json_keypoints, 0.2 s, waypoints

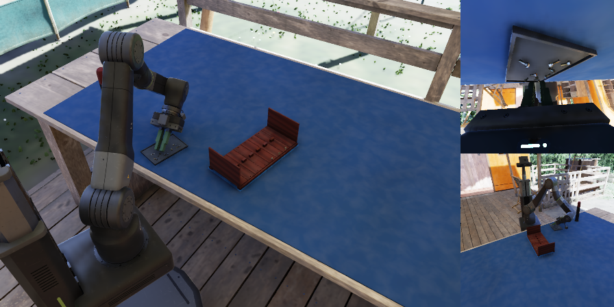R 340 225 30, -67 -42 -61, 52 -85 1, 11. Base. Camera -75 -755 958, 44 59 -68, 79 -61 -2
{"arm": {"points": [420.3, 274.8, 103.6, 331.5, 237.8, 30.2, 347.7, 211.3, 30.5]}, "base": [0.0, 0.0, 0.000]}

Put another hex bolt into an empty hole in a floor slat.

{"arm": {"points": [418.4, 272.5, 98.9, 330.4, 236.0, 24.2, 346.3, 209.9, 24.5]}, "base": [0.0, -0.4, 0.000]}
